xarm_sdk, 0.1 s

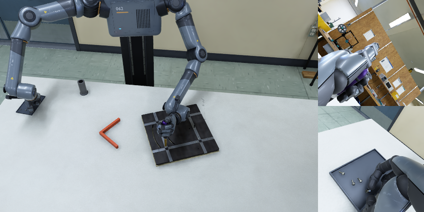R 378 -577 18, 14 -18 -97, -99 -10 -12, 2, tips 17 33 108, 25 59 109, 6 44 75, -13 40 67. L 677 65 184, 25 -94 24, -93 -30 -21, 0, tips 70 -94 79, 25 -47 84, 6 -35 72, -13 -37 72. Base. Camera 1411 43 1087, -69 5 -73, 7 100 0
right.set_servo_cartesian([377.5, -577.3, 18.0, -172.9, -10.9, -85.4])
right.set_gripper_position(18)
right.move_thumb(17.2, 33.0, 107.5)
right.move_index(25.1, 59.3, 109.0)
right.move_middle(5.6, 43.8, 74.6)
right.move_ring(-13.1, 40.1, 66.6)
left.set_servo_cartesian([676.5, 64.7, 184.0, -41.3, -71.8, 147.9])
left.set_gripper_position(0)
left.move_thumb(69.9, -93.5, 79.1)
left.move_index(24.6, -46.7, 84.1)
left.move_middle(5.6, -35.1, 71.9)
left.move_ring(-12.7, -37.1, 71.7)
base.move(0.0, 0.0, 0.0)

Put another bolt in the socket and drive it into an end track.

right.set_servo_cartesian([377.6, -577.4, 17.8, -173.0, -10.9, -85.4])
right.set_gripper_position(16)
right.move_thumb(17.3, 33.0, 107.5)
right.move_index(25.1, 58.6, 109.1)
right.move_middle(5.6, 44.0, 74.3)
right.move_ring(-13.3, 40.3, 66.2)
left.set_servo_cartesian([676.5, 66.8, 176.5, -37.6, -72.4, 144.8])
left.move_thumb(67.2, -95.3, 79.3)
left.move_index(24.6, -45.8, 81.8)
left.move_middle(5.6, -36.2, 67.8)
left.move_ring(-12.8, -37.8, 67.2)
base.move(0.0, -0.1, 0.0)
